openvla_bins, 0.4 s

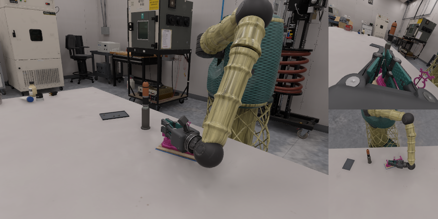R 9 63 815, -53 -28 80, 85 -12 51, 6. Camera 429, 3 -95 -32

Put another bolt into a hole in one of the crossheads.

128 128 128 128 128 128 33
